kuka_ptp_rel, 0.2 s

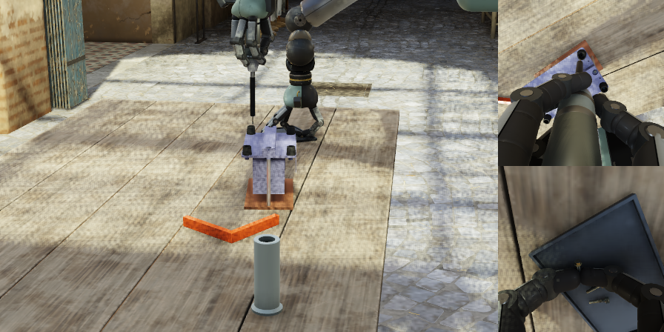R joints 55 57 -87 71 -59 -9 95, 478 -464 4, -2 -1 -100, 99 11 -2, 0, tips 0 -10 129, 23 103 129, 0 6 131, -23 102 129. L joints 110 -4 -118 82 -64 23 -123, 528 -59 284, 1 2 -100, -50 -87 -2, 24, tips 0 18 144, 23 0 145, 0 -24 146, -23 3 143. Torso joints 835. Camera 193 1647 568, 19 -94 -29, -98 -20 -1

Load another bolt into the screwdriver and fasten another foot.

R: SET_thumb({thumb_x 0.0, thumb_y -0.2, thumb_z -0.3})
L: GRIP(8.9)
